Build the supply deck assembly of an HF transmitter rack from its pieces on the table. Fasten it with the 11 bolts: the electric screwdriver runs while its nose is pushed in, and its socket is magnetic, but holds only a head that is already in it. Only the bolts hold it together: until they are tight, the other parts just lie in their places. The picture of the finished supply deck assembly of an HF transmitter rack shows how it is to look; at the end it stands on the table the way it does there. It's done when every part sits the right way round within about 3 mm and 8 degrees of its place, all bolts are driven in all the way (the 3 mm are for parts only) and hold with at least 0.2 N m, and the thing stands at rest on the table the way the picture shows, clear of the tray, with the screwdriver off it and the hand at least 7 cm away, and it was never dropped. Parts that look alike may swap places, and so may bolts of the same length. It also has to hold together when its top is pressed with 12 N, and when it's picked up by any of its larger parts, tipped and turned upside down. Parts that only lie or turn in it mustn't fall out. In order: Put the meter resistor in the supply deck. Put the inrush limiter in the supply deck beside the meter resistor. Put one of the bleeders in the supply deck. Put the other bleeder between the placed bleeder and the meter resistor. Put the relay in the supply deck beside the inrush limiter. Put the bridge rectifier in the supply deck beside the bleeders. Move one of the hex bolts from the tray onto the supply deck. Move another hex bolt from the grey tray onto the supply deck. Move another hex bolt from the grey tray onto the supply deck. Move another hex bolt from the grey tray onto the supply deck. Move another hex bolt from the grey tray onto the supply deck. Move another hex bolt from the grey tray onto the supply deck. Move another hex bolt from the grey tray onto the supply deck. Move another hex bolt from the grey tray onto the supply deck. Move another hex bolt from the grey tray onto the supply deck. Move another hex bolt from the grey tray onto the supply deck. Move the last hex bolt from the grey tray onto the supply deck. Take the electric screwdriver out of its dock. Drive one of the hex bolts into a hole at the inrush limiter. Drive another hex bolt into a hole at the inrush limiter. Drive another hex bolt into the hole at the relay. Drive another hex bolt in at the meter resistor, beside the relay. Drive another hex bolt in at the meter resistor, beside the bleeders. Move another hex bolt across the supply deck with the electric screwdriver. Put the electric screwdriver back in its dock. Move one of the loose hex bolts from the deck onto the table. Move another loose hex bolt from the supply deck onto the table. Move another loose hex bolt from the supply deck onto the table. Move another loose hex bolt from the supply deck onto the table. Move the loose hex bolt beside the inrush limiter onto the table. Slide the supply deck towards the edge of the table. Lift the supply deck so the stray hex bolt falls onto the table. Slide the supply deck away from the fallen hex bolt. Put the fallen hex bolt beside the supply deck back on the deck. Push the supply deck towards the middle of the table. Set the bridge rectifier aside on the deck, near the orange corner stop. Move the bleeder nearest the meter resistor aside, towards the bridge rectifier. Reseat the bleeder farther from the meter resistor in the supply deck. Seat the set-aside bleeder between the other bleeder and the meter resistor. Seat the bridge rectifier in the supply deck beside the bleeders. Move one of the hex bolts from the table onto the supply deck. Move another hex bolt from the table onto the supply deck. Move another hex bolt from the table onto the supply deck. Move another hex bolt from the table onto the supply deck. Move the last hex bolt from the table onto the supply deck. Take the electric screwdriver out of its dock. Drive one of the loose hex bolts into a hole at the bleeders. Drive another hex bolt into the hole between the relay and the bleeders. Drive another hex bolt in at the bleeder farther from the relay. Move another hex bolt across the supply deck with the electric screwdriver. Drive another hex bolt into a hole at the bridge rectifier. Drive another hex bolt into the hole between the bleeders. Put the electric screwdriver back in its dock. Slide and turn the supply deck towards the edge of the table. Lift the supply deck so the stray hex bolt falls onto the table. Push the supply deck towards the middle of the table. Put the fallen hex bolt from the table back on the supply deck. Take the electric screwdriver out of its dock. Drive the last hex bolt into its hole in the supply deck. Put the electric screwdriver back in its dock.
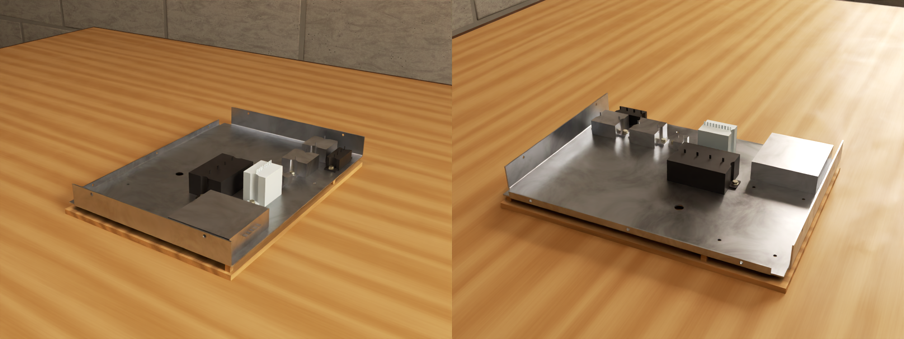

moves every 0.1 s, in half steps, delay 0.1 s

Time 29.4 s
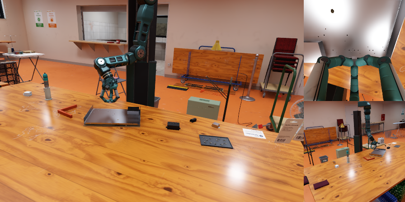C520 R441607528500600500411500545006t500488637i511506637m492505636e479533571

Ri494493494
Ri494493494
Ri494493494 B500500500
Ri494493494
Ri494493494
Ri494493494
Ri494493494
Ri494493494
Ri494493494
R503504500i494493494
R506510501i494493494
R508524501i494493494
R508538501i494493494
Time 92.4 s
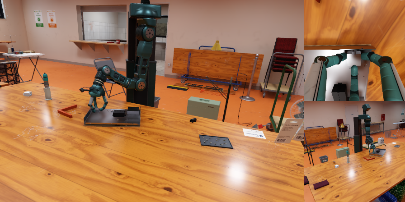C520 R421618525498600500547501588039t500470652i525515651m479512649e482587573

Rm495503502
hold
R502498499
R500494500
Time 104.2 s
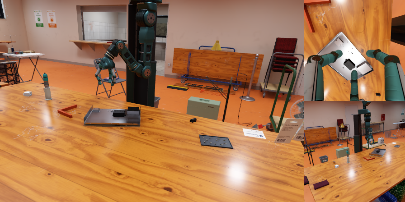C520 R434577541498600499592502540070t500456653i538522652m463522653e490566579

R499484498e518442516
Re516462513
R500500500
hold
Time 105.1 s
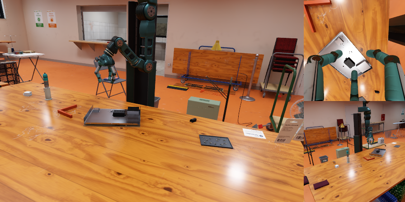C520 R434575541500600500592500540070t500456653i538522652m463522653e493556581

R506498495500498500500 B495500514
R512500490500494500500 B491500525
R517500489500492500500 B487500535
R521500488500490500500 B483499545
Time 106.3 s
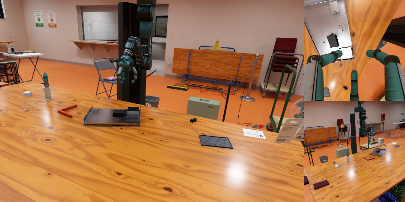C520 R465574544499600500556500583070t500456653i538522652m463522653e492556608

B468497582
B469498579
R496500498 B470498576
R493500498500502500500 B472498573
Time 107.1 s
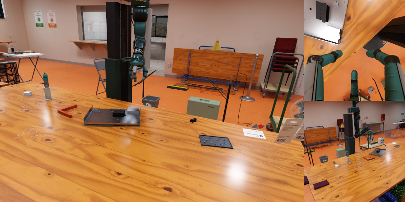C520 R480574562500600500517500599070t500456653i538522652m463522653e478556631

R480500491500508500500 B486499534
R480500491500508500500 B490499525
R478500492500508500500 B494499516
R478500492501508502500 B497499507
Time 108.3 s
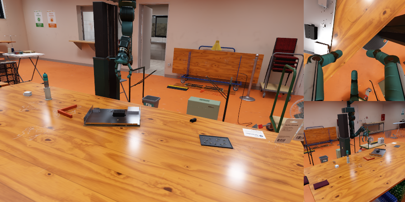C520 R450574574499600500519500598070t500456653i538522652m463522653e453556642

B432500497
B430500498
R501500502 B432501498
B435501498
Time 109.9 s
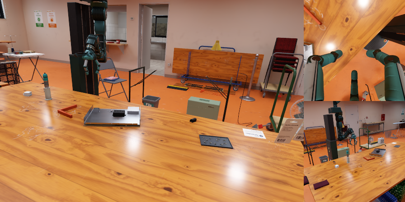C520 R389574598500600500525500597070t500456653i538522652m463522653e394556668

R482500497500508500500 B506500461
R485500497500506500500 B507500454
R485500497500506500500 B508500448
R483500498500506500500 B509500442
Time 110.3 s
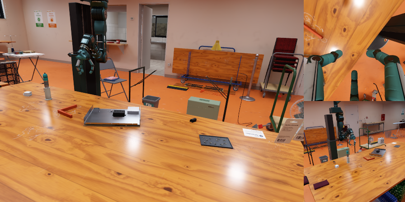C520 R378574595500600500541500591070t500456653i538522652m463522653e395556664

R484500500501506502500 B510500437
R486500502500506503500 B511500432
R487500503 B511500428
R490500503500504500500 B512500424
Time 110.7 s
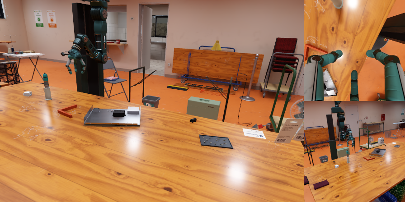C520 R364574594499600500561500579070t500456653i538522652m463522653e396556658

R490500503 B512500421
R490500503500504500500 B513499417
R491500502500504500500 B513499415
R493500504 B514499413
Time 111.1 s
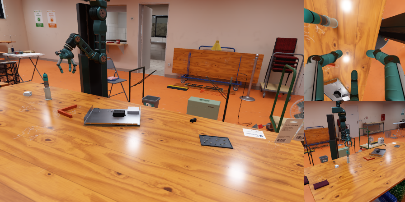C520 R348574598500600500579500561070t500456653i538522652m463522653e396556651

R497500503500502500500 B514499413
R497500503 B514499412
B514499412
B514499413
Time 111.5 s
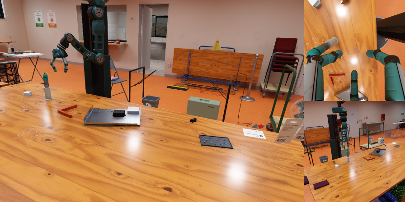C520 R333574605500600500593500538070t500456653i538522652m463522653e393556643

B513499415
R502500499 B513499416
R502500496 B513499419
R502500496500498500500 B512499421
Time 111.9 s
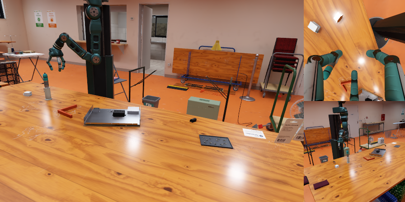C520 R322574614500600500599500514070t500456653i538522652m463522653e390556637

R503500495 B511499425
R503500495500496500500 B511499429
R504500492500496500500 B511499434
R504500489500496500500 B510499440
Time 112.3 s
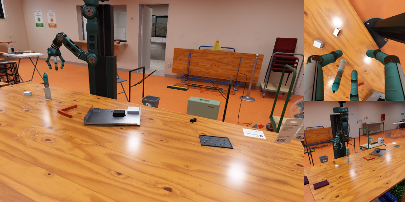C520 R315574623500600500600500494070t500456653i538522652m463522653e385556632

R505500488500496500500 B509500445
R505500488500494500500 B508500450
R503500487500494500500 B507500456
R503500487500494500500 B506500463
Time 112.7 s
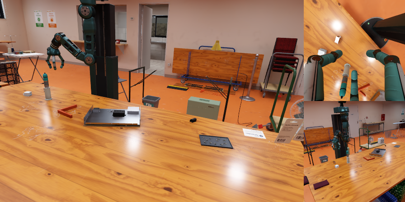C520 R311574629500600501598500482070t500456653i538522652m463522653e382556629

R503500485500494500500 B505500470
R504500483500494500500 B503500476
R504498483500494500500 B502500483
R504498483498494501500 B502500490
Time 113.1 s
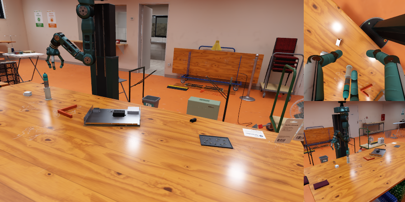C520 R310575630500600501598500478070t500456653i538522652m463522653e380556628

R504500483498494501500
R504500483500494500500
R503500487
R502500493500498500500
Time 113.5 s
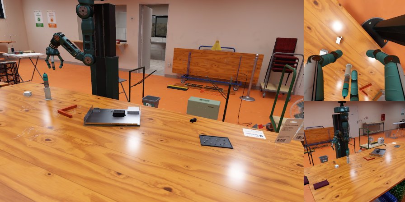C520 R310574627500600501598501481070t500456653i538522652m463522653e381556627

hold
hold
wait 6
R499502498
R494510499
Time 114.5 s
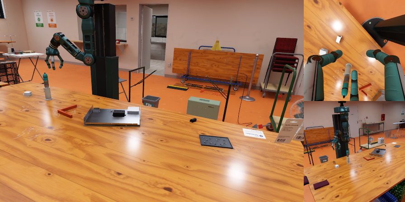C520 R310574627500600501598501482070t500456653i538522652m463522653e381556627

R489522499
R482538500
R473554496
R462566495
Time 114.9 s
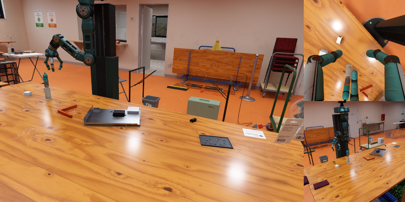C520 R308579627500600501598500482070t500456653i538522652m463522653e381556627

R455572493
R455576493
R459576495
R465566495
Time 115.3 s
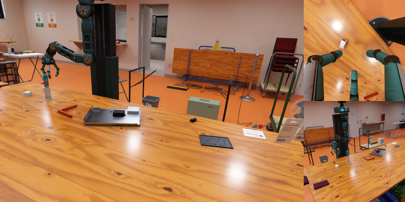C520 R299594625500600501598500482070t500456653i538522652m463522653e379556627

R473552496
R482536497
R487520497
R493508498
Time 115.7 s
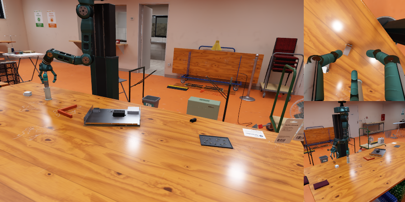C520 R294606625500600501598500482070t500456653i538522652m463522653e376556627

hold
hold
hold
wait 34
R497500505500502500500
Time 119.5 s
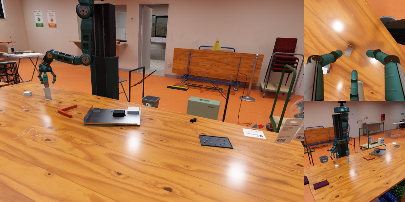C520 R293607624500600501598501482070t500456653i538522652m463522653e376556627

R487498519500506500500
R473498533500512500500
R456502547500518500500
R451502551500520500500
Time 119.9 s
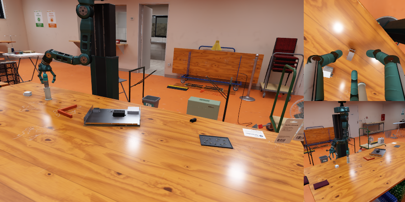C520 R289606629500600501597500476070t500456653i538522652m463522653e373556627

R461500540500516500500
R479500525500510500500
R493500511
hold
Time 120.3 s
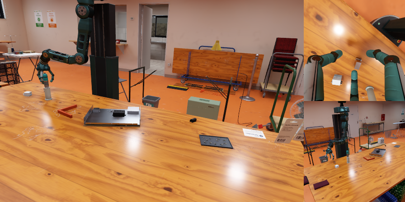C520 R282607637500600500594500466070t500456653i538522652m463522653e364555628

hold
hold
hold
hold
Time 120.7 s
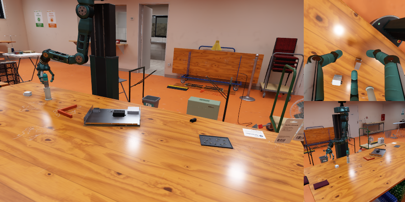C520 R282607637500600500594500466070t500456653i538522652m463522653e364555628

R500500497 B498500507
R501500486500496500500 B492500522
R504500468500490500500 B485499540
R510498455500486500500 B479499555
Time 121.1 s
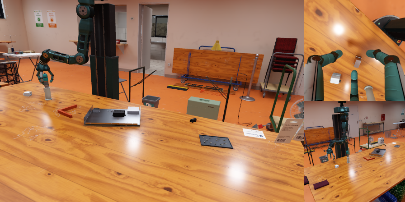C520 R283607632500600501596500472070t500456653i538522652m463522653e365555628

R515498456500488500500 B476499563
R513498466498490501500 B476499563
R506500482 B479499556
R494502502500502500500 B485499542
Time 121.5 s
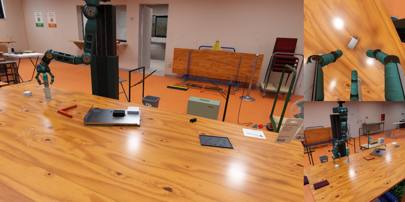C520 R294607616499600500600501497070t500456653i538522652m463522653e374555633

R485502523500508500500 B492500523
R478500539499512498500
R477500545499514498500
R484500537500512500500
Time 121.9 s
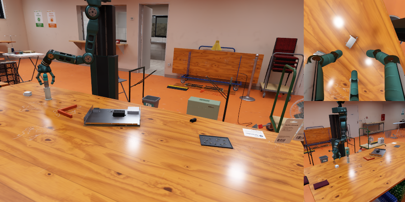C520 R294607619500600500600500497070t500456653i538522652m463522653e375555636

R492500522
R498500510
hold
hold
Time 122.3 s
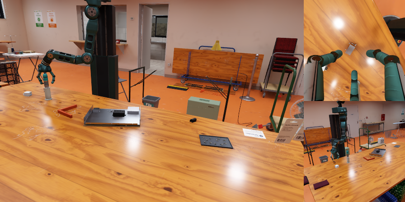C520 R292607623500600500600500493070t500456653i538522652m463522653e374555637

R500500497
hold
hold
hold
